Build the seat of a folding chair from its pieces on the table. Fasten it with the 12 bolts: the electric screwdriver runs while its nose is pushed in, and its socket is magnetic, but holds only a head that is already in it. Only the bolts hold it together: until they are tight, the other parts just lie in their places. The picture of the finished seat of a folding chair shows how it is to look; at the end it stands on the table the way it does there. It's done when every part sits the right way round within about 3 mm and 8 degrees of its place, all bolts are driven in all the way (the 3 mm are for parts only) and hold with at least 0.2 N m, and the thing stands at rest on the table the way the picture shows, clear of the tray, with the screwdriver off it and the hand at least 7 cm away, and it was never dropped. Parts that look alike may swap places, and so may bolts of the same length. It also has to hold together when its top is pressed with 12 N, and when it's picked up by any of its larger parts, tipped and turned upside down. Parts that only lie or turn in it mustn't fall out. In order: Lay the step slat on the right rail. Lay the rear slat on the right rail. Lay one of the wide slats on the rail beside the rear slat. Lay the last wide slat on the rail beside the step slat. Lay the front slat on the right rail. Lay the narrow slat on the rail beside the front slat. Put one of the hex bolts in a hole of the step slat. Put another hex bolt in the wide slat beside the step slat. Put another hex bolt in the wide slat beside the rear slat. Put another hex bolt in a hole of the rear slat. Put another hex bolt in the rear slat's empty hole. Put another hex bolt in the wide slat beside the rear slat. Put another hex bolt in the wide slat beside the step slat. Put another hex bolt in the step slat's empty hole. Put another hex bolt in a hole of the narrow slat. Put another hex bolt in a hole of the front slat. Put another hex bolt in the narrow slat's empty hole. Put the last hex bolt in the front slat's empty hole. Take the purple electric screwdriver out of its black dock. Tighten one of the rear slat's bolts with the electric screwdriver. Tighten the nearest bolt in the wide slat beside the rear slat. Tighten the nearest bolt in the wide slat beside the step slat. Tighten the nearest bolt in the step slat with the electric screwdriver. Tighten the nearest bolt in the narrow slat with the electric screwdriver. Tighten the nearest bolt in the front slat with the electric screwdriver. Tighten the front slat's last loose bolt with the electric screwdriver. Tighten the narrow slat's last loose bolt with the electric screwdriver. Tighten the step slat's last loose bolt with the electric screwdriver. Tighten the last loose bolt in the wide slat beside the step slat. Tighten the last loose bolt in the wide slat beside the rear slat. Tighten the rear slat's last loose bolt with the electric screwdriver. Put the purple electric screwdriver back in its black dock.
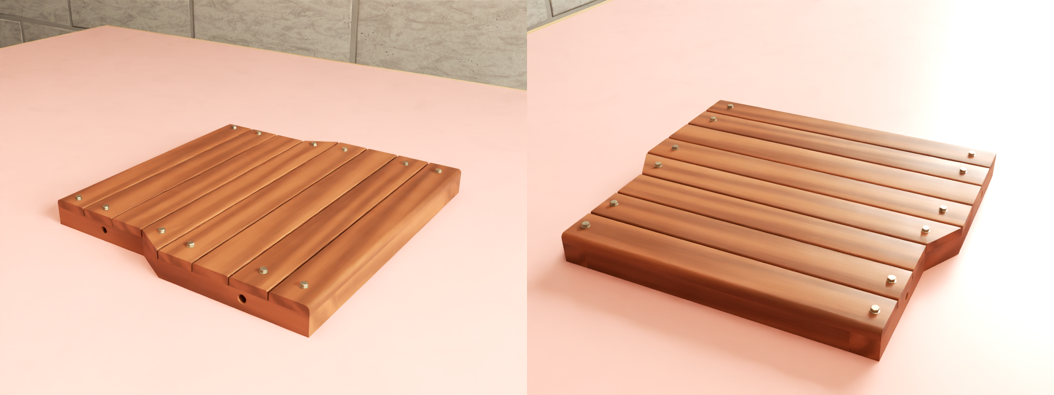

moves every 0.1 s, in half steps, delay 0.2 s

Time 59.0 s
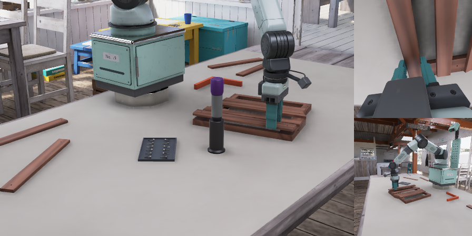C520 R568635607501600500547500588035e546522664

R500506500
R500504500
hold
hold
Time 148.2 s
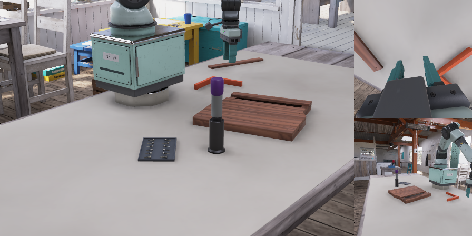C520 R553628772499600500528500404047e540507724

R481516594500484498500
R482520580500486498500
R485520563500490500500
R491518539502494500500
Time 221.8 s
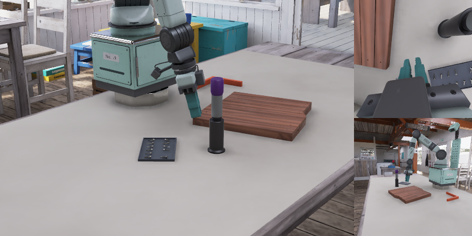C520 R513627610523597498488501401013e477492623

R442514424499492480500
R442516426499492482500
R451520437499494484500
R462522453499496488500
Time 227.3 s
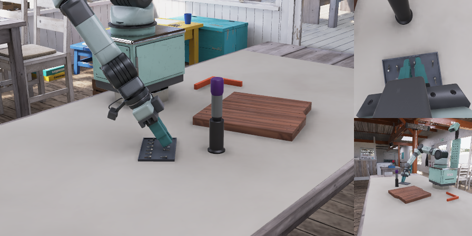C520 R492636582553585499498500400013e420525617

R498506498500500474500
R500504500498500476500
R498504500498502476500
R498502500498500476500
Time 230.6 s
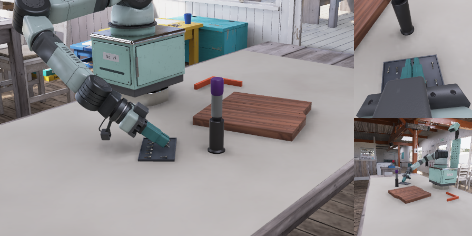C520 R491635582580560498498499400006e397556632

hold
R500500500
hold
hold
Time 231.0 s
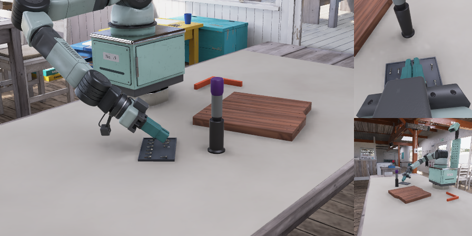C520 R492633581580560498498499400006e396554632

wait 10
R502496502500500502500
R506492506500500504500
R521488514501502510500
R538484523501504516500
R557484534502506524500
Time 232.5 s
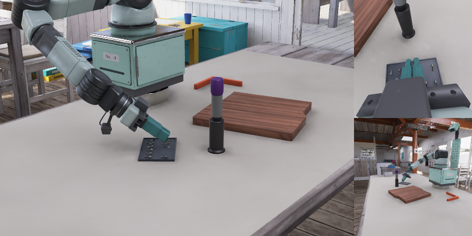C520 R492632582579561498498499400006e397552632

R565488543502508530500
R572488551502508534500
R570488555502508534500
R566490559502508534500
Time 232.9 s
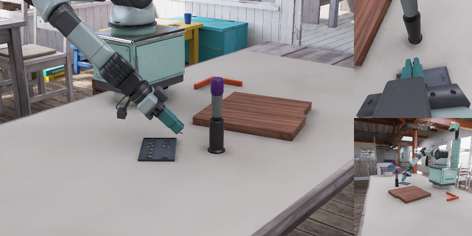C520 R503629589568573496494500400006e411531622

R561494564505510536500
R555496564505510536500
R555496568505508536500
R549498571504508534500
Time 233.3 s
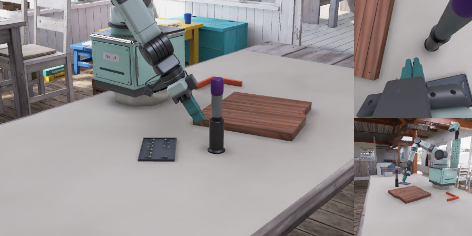C520 R515627600551586493488499401006e451504615

R546498577506508534500
R540498577507508536500
R536500582507508536500
R530500582508508533500
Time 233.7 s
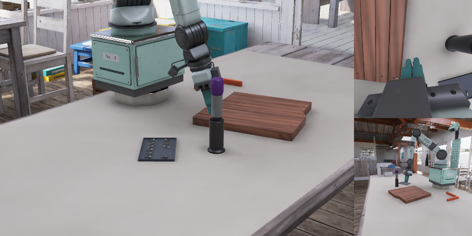C520 R526627614527596494481499402006e491491628

R524500582508508533500
R520500583508508533500
R514504583508506533500
R508506584510506533500
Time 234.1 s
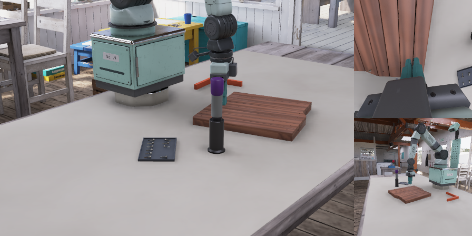C520 R533626634499600499474499403006e519489651

R502510580510508531500e555528572
R501514562508506523500
R501520544507504518500
R500520524505502510500
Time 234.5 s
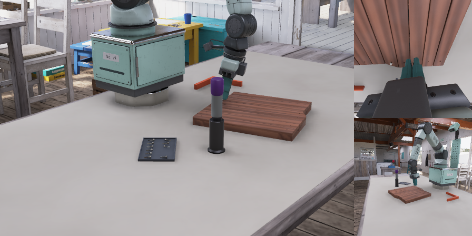C520 R535627651476597506469498405006e533494670

R501516510
hold
R500502500
hold
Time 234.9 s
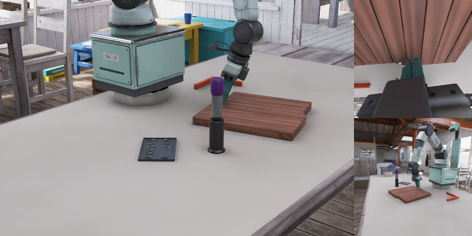C520 R535631657468594509468498405006e538499673

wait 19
R496502500
R492504503500502500500
R490506503
R492504501
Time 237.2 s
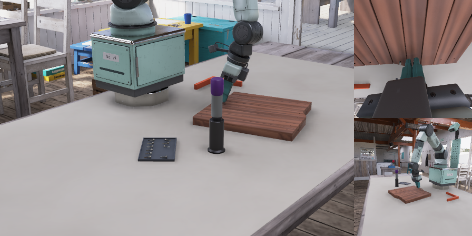C520 R535631657468594509468498405006e538499673

R492504501
R492504501
R494504500
R496504500
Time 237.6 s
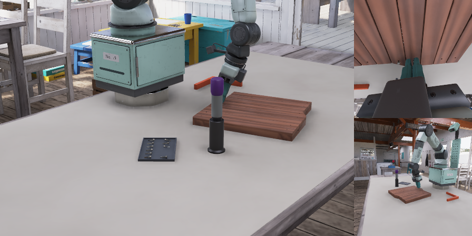C520 R533632657468594510467498406006e538499672

R500504500
hold
R502502500
hold
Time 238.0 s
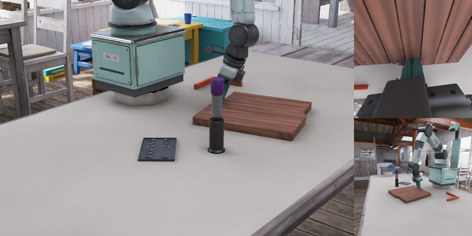C520 R532633657468594510467498406006e538500672

R500504500
R500504500
R500500500
hold
hold
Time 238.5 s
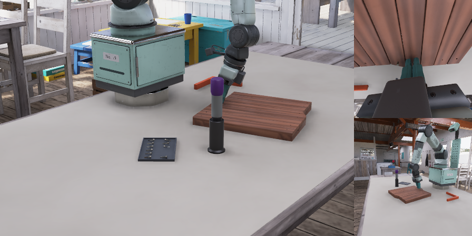C520 R532634658468594510467498406006e538500671

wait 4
R500500502
hold
R500502502
R498502502
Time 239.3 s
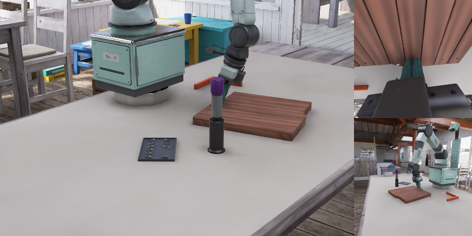C520 R532634658468594509467498406006e538500672

R496502500
R496502498
hold
R498502496
R500502496
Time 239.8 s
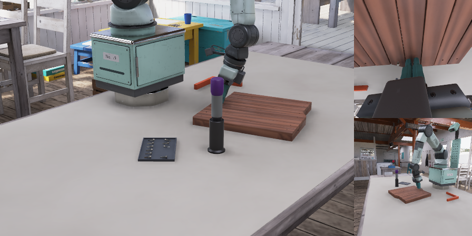C520 R532634658469595509467498406006e538500671

R502502498
R504502500
R504502502
R502500502
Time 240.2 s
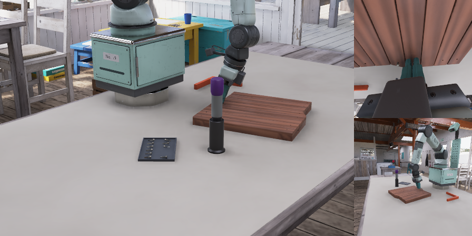C520 R532634657468594510467499406006e538501671

R500500504
R498500504
R496502504
R494502502
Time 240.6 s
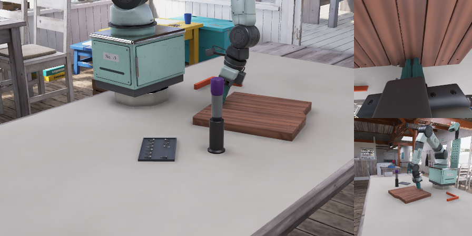C520 R532634658468594509467498406006e539501672

R494502498
hold
R498502496
R500502496
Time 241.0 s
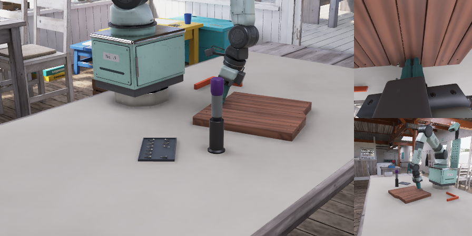C520 R532635658469595509467498406006e538501671

R502502496
R504500498
R504500502498500500500
hold
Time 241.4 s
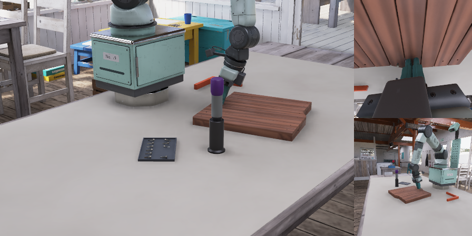C520 R532635657468594510467499406006e538501671

R500502500
R498502500
R498502500
hold
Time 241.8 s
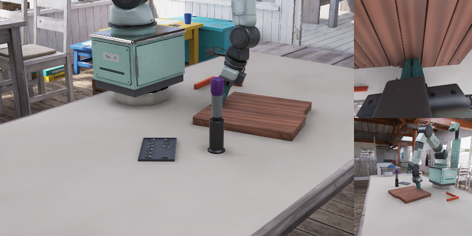C520 R533635658468594509467498406006e539501672

hold
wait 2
Re485498461
R498502500500500500514
R498502500500500500507
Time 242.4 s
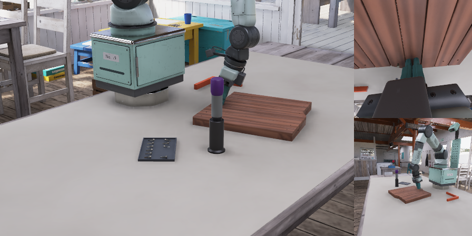C520 R533635658468594509467498406006e539501671

hold
hold
hold
hold
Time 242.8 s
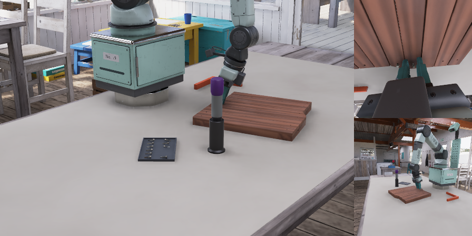C520 R532635658468594509467498406013e537500667

R500498500
R498492500
R502482500
R510474497
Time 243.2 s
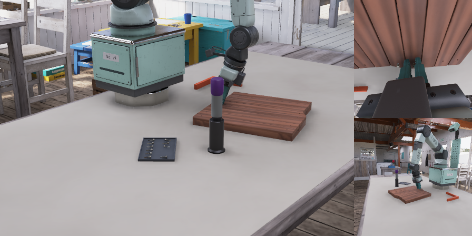C520 R532635658468594509467498406013e537500667

R514472495
R514478495
R510486495
R506496498
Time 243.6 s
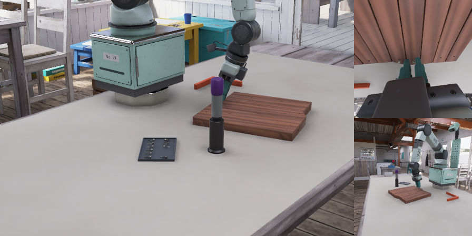C520 R534630657468594509467498406013e535497668

hold
hold
hold
hold
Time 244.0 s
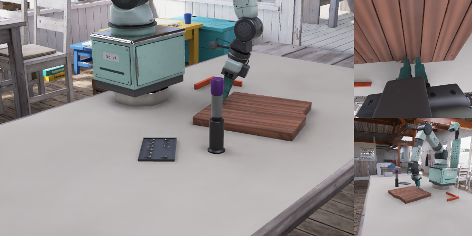C520 R535629657468594509467498406013e534496668

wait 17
R498498498
R496494494500500498500
R491492483500500494500
R481488465497498486500
R472488446493496480500
R460490425490494473500
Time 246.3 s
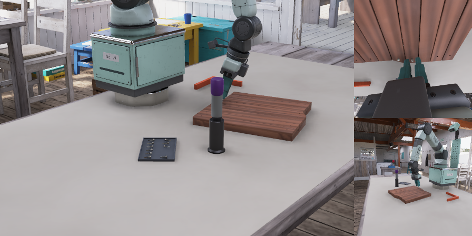C520 R534628655470595509467498406013e533494667

R454494413490492469500
R447498406490492467500
R449504409492492467500
R447506406492492467500
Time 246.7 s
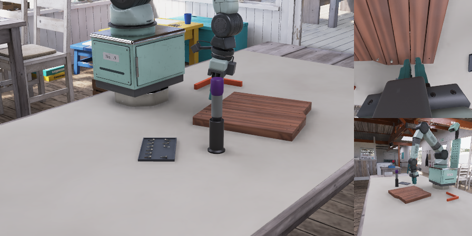C520 R526626640488599502470499405013e521488655

R445506406492492469500
R443508410494494470500
R443510412494494470500
R443512410494494472500
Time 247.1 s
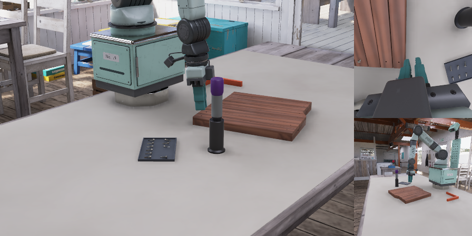C520 R517627623509600497476499403013e495489632

R441514412496494474500
R440516418496496474500
R442518426496496476500
R451524439497496480500
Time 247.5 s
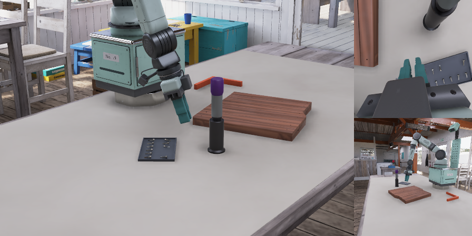C520 R504629601532595494481500402013e458498618

R465524458497498486500
R480520477
R493514490500500498500
hold
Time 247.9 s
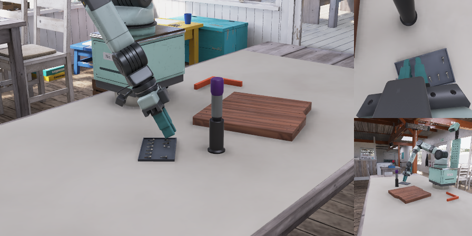C520 R494634588545589493484501401013e429514617

hold
hold
hold
hold
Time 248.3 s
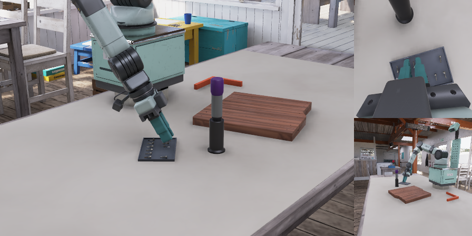C520 R493636587546588493484501401013e427516616

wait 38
R498502500500500494500
R498504500497500486500
R496506500497500482500
R498506500497500482500
R498506500497500480500
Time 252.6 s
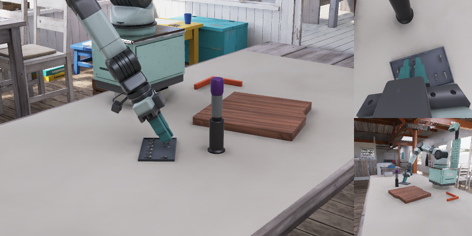C520 R493636587550586493484501401013e423520618

R500504500497500480500
R500504500495500480500
R500504500495500480500
R500504500497500480500
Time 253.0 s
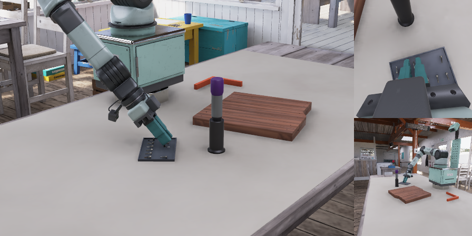C520 R492637587560579491484501401013e409532623

R498504500497500480500
R498504500497500480500
R498506500497500480500
R500506502497500484500
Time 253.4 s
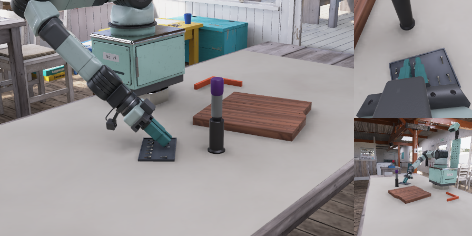C520 R492638587572568489485500401013e398546630

hold
R500502500500500498500
R500502498
R500504498
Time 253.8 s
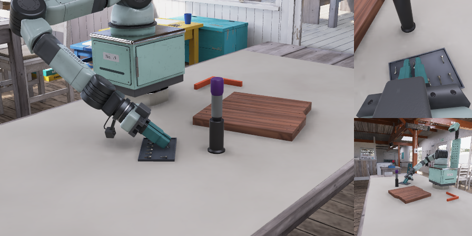C520 R492639587579560487485500401013e393559637

R500504500
R500500500
hold
hold
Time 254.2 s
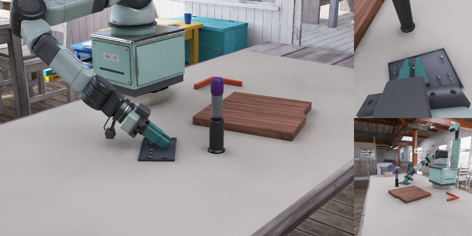C520 R492639587579560488485500401013e393559637

hold
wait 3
R500500502500500500487
hold
hold
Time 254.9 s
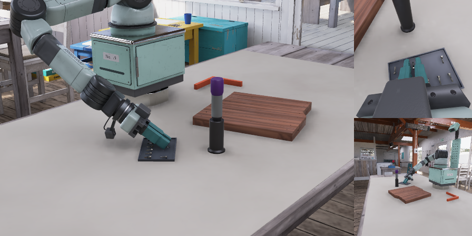C520 R492639587579560488485500401013e393559637

hold
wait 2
R500496498
R500490498
R500482500
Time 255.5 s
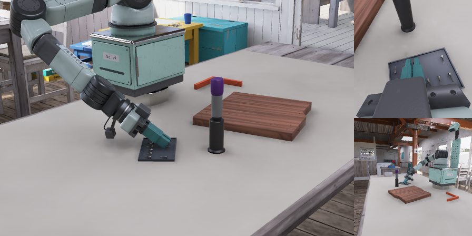C520 R492639587579560488485500401006e393559637

R500476500
R500474500
R502478500
R502486500
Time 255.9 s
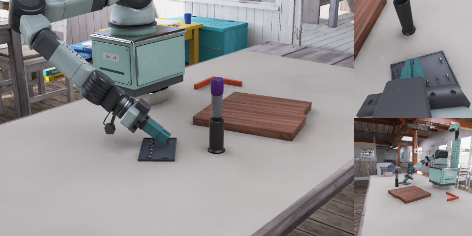C520 R492635587579560488485500401006e392556637

hold
hold
hold
hold
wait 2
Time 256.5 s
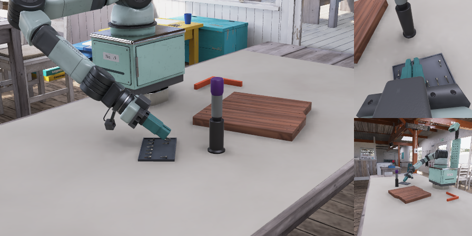C520 R492633587579560488485500401006e392553637

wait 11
R502498502
R504494504500500502500
R513488513501502510500
R524486526503504518500
R537486543506506528500
R544488557507508536500
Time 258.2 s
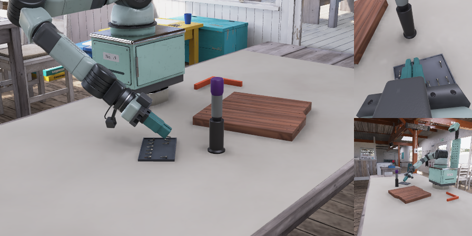C520 R494632588577562487484500401006e394549635

R549486567507510542500
R543490563507510542500
R540494559509508539500e713388482
R540496557509508539500
